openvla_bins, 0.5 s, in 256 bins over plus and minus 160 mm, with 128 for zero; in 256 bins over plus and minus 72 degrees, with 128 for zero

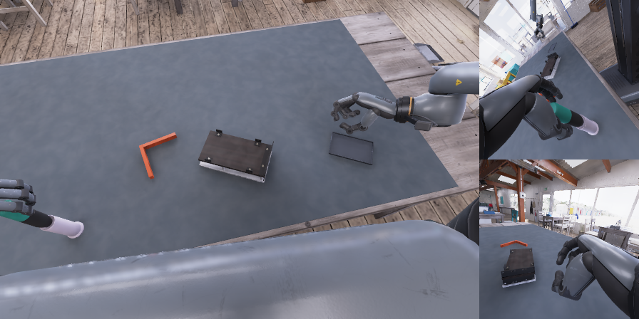R 272 -101 620, -61 48 63, -57 -82 7, 3, tips 17 32 107, 25 60 109, 6 44 75, -13 40 66. L -492 115 473, 0 43 90, -92 35 -16, 58, tips 17 -10 123, 27 -84 125, 6 -84 125, -16 -84 121. Base. Camera 691, 0 -46 -89

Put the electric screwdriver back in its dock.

128 128 128 128 128 128 8 128 128 128 128 128 128 128 128 128 128 128 128 129 113 98 128 128 128 154 128 128 128 128 128 128 128 128 128 128 128 128 128 128 128
